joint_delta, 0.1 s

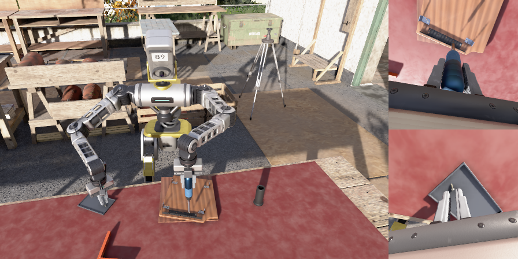R joints 62 43 -71 82 -110 87 -3, 498 -254 32, -1 0 -100, 64 -77 0, 12. L joints 96 20 -91 59 -86 94 -140, 568 145 206, -1 1 -100, -2 100 1, 32. Torso joints 374. Base. Camera 1407 168 1005, -85 0 -53, 0 100 0

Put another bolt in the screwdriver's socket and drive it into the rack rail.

R501494498491499497488500 L499501500505499499504490 B500500500
